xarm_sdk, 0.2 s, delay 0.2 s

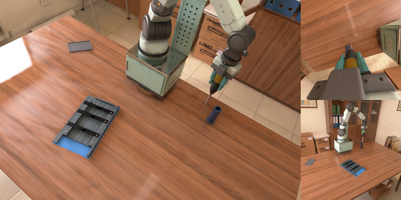R 84 341 1090, 1 0 -100, -17 -99 0, 36. Camera 781 397 1703, -56 -28 -78, -57 81 12
arm.set_servo_cartesian([84.4, 341.2, 1089.8, 179.9, -0.5, -9.5])
arm.set_gripper_position(329)

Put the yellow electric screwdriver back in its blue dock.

arm.set_servo_cartesian([18.3, 391.7, 1071.3, 180.2, 0.0, -10.0])
arm.set_gripper_position(0)
